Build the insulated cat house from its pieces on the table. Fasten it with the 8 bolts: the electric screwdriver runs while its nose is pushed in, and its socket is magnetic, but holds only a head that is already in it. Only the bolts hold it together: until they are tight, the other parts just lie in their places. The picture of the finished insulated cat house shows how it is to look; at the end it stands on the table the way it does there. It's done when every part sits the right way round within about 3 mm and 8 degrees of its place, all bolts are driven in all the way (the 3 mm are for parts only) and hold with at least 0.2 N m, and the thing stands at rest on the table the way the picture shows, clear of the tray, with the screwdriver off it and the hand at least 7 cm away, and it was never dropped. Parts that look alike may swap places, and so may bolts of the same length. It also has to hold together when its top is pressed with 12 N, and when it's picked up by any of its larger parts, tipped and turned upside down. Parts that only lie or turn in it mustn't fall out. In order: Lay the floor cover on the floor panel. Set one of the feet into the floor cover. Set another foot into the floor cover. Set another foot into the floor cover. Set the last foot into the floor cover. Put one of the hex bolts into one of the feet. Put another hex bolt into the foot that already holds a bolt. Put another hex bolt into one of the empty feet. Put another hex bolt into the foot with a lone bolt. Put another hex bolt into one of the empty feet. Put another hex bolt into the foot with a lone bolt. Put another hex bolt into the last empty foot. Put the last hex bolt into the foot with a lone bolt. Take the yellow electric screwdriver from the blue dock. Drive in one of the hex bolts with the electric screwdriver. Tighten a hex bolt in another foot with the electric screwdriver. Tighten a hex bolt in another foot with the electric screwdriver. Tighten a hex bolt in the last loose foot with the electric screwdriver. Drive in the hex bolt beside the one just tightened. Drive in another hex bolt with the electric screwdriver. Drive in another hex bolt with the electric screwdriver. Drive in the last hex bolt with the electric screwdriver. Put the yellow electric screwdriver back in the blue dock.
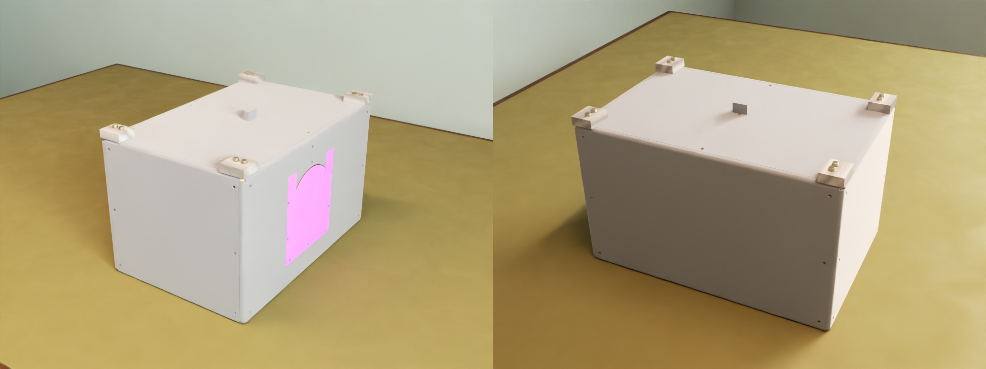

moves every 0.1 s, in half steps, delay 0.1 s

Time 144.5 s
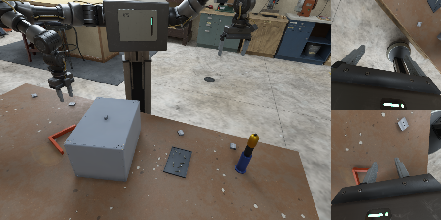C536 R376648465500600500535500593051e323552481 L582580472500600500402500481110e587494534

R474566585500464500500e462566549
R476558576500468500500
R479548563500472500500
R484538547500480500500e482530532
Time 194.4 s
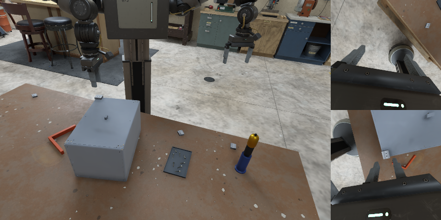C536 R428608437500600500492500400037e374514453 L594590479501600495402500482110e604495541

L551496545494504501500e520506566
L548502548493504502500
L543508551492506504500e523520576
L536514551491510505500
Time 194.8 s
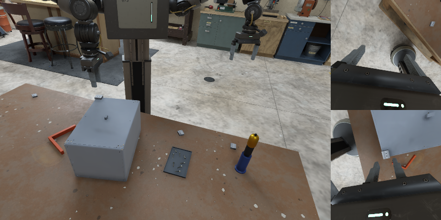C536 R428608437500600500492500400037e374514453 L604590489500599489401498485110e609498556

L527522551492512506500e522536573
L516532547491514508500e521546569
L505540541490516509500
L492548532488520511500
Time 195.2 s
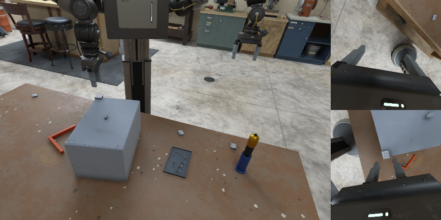C536 R428608437500600500492500400037e374514453 L609595499493598483400492495110e613508571

L478554523487524513500
L463558513487528513500e516576537
L449560502484532513500e514584524
L435558490484538513500e514590512
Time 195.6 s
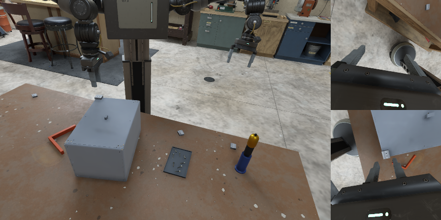C536 R428608437500600500492500400037e374514453 L604607503481595476402484514110e617524579

L423554477481542513500e511592496
L413550470480544512500
L404544462478546511500e504584470
Re501502498 L397534455478550508500e503578456
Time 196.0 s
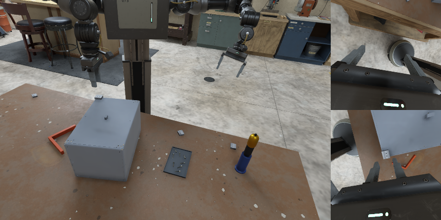C536 R428608437500600500492500400037e374514453 L588618498464589472413480545110e619543576

L390524450475554505500
L381514445472560503500e498562428
L380504447470560501500e493544418
L394500456473556498500e490530419
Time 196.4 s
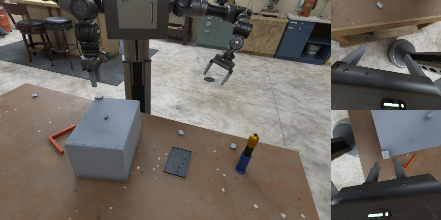C536 R428608437500600500492500400037e374514453 L565623488451583473438488578110e618555562

L397496461474558497500e488522414
L403492466472558493500e486512410
L413486470474556491500e484498413
L421486476475554490500e479488415
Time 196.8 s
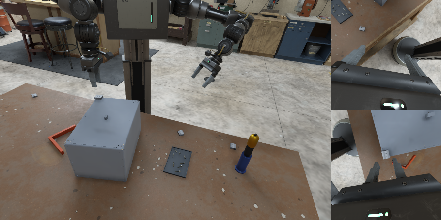C536 R428608437500600500492500400037e374514453 L544622480444580479475507597110e615558544

L430486481476552488500e478480420
L439486486476550485500e477472424
L449486486477546486500e476466428
L459486490479544485500e476462435
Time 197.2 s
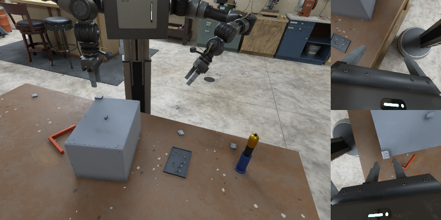C536 R428608437500600500492500400037e374514453 L530619476445582486513525596110e610553528

L470488493482540485500e476460444
L475490495484536484500e477460450
L483492496486534486500e477460455
L488492495486530486500
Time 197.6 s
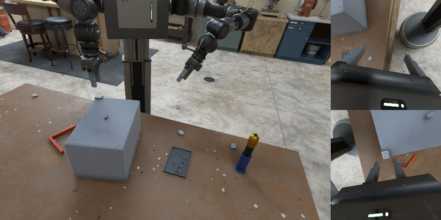C536 R428608437500600500492500400037e374514453 L524617474451587490542533584110e606545517

L491490495487526487500e482464469
L494494498492520488500
L497494497493516489500e484470479
L498496499495512493500
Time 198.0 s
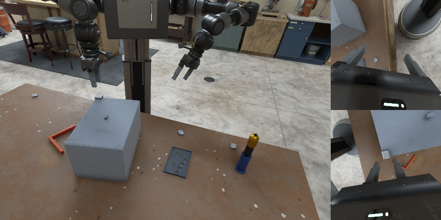C536 R428608437500600500492500400037e374515453 L523615473457590492559535573110e602538512

L500496500497510495500
hold
hold
hold
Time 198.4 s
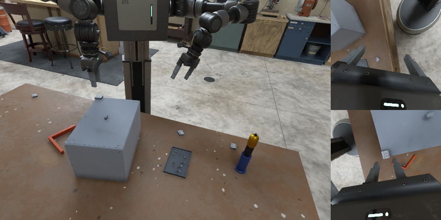C536 R428608437500600500492500400037e374515453 L523615473460591492564534568110e601537511

hold
hold
hold
hold
hold
hold
hold
hold
hold
L500500500
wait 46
L500504497
L499512492500502497500
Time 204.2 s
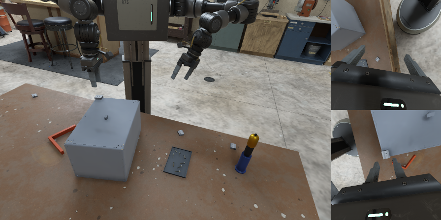C536 R428608437500600500492500400037e374515453 L523615473460591492564534569110e601537510

L503524481498506493493
L503540469498510490500
L504556454499512486500
L505572444497516482493
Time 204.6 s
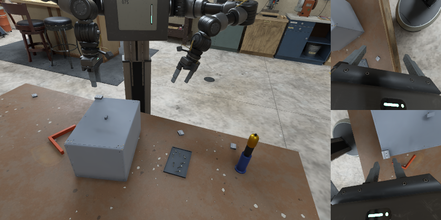C536 R428608437500600500492500400037e374515453 L523621468464593493569532565103e596540504

L507580438497518479500
L508584434497518479493
L508586431499518479500e426528439
Re500500500 L508586431499520479493
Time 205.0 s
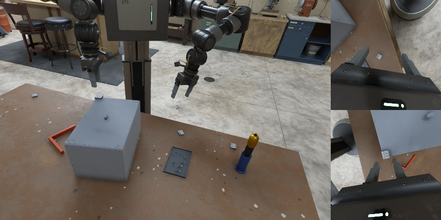C536 R428608437500600500492500400037e373515454 L525638455477597496581522555089e583547491

L508582431499520479500
L507580433499520479493
L506582440498518480500
L505568444498516483493
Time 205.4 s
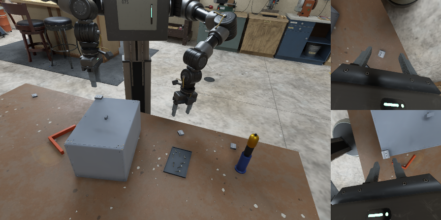C536 R428608437500600500492500400037e374515453 L526655441491600499590509543075e564554481

L505552457500512487500
L503534471501508490493
L503520484499506494500
L501508493498502496493
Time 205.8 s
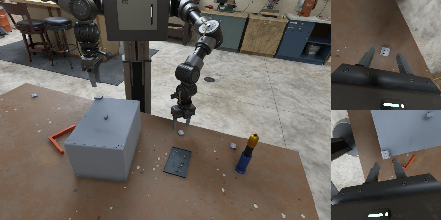C536 R428608437500600500492500400037e374515453 L527665433499600500594501535061e552560477

L501502498498500499500
hold
hold
hold
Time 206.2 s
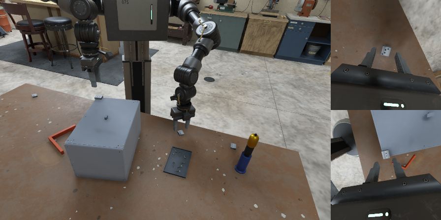C536 R428608437500600500492500400037e374515453 L527666433500600500594500535054e552560477

hold
L500500500500500500503
hold
L500500500500500500497
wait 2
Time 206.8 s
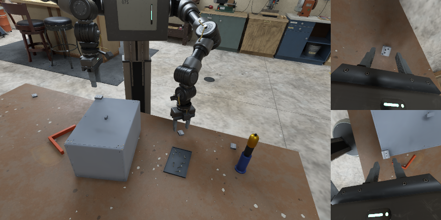C536 R428608437500600500492500400037e374515453 L527666433500600500594500535056e552561477

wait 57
L500500500500500500494
L501504498
L501510498500500500493
L503520497500502500500
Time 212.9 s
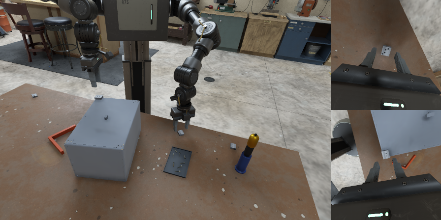C536 R428608437500600500492500400037e374515453 L527666433500600500594500535045e551561477

L504528495500502500494
L503526497
L501520498
L500510500
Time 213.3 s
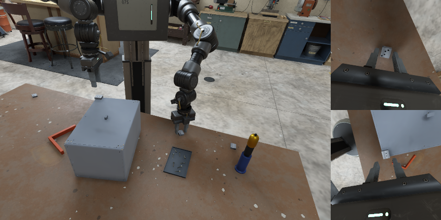C536 R428608437500600500492500400037e374515453 L527671432500600500594500534039e549565477

hold
hold
L500500500500500500493
hold
L500500500
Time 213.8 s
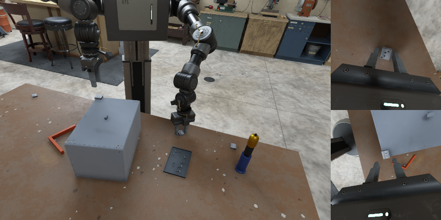C536 R428608437500600500492500400037e374515453 L527672432500600500594500534038e548566477

hold
L500498500500500500493
hold
L500500500500500500493
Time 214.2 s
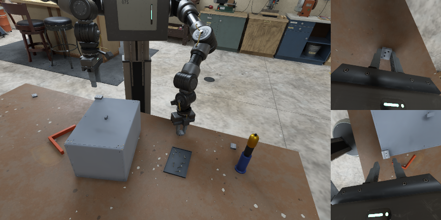C536 R428608437500600500492500400037e374515453 L527672432500600500594500534025e548566477

hold
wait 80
R502498501498502499500 L500496500
R507496501499510494500 L500490500
R514494502502522488505 L497478500497502503500
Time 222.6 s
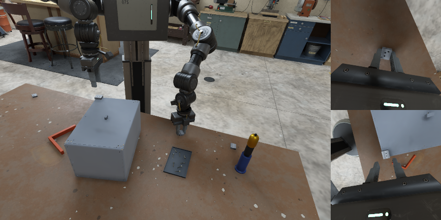C536 R428608437501600499490499400037e373515453 L527672432500600500594500534025e549565477

R524492502504536480500 L490462502496504507500
R533488504507548472504 L482446506496508515500
R543484505511560465500 L471430507491512524500
R550482503518568460500 L460418508486516533500
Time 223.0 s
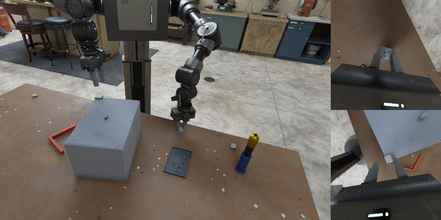C536 R434606438517599501463507407041e365520455 L525663432493600497595508530025e559558479

R553482502523572457500 L451410509482520540500
R553482502529570456503 L447408511480522543500
R550482503535566459500e452548514 L444410511477522543500
R550482503540564458500 L443408509474520544500
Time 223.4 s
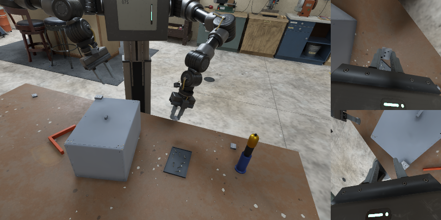C536 R444602438546589502430537439044e354530457 L515645434466593487592536514025e576551487

R553482502545562459500 L441408511474520544500
R553482502549558457504 L441410511473520542500
R553480502553554458500 L441410511470518543500e546508541
R550482503557550459500 L444410511468516541500
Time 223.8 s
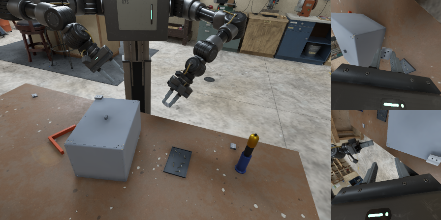C536 R455598439571571503430570489048e348542460 L503626436438575477578562492025e588551496

R551482504561546457500 L444410511465516541500
R551484504564540457503 L444412511465514541500
R551482501566536459500 L444410511464512540500
R548484501563528462500 L448416509466510537500
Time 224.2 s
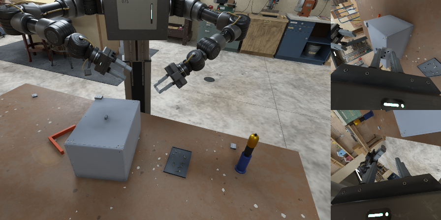C536 R466594439589546504457580543051e346557462 L491607439418548470556576468025e593557502

R541486503557522466500e511558506 L455426507472508531500
R531488503546514473500 L465442505477504525500
R522492502531508482500 L475462505485502518500
R513494500519506490504 L486480504490502512500e498510499
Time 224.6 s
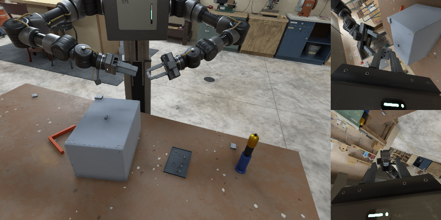C536 R474592439597524504481564575051e349567463 L483593440409525467539578451025e593562504

L493490502
R502500501501500498500
hold
hold
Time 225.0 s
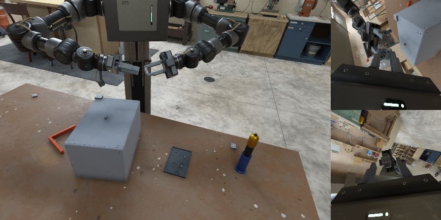C536 R475591439598521504484560579055e349568463 L482591440408520467536578448025e593562504

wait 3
R500500500500500500503
hold
hold
R500498500500500500497
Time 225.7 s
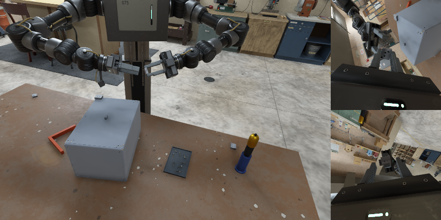C536 R475591439598521504484560578059e349568463 L482592440408520467536578448025e593562504

hold
hold
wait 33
R502500501500500500496
R507502501
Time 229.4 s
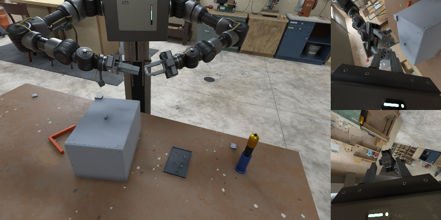C536 R475591439598521504484560578053e349568463 L482592440408520467536578448025e593562504

R517502501500500500493
R531504500500500500494
R536506501
R530506502
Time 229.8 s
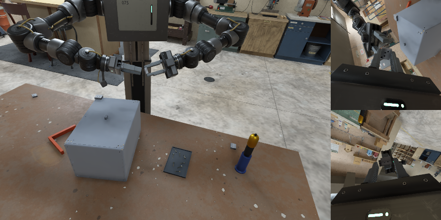C536 R479592439598521504484560578043e353570461 L482592440408520467536578448025e593562504

R518504500
R508502499
hold
hold
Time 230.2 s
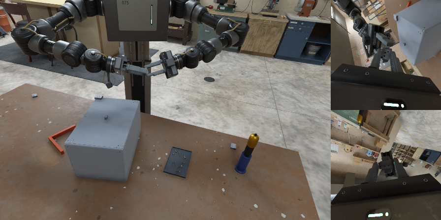C536 R483593440598521504484560578043e356571460 L482592440408520467536578448025e593562504

R499500502500502500493
hold
hold
R500498500500500500493
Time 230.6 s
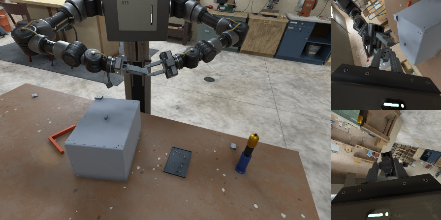C536 R483593440598521503485560579036e355571460 L482592440408520467536578448025e593562504

hold
R500500500500500500493
hold
hold
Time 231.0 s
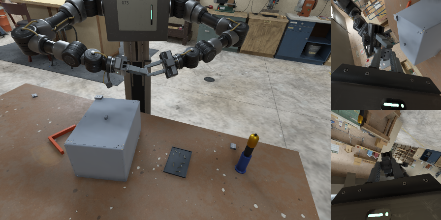C536 R483593440598521503485560579030e355571460 L482592440408520467536578448025e593562504

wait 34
L502500501500500500514
hold
hold
L500500500
hold
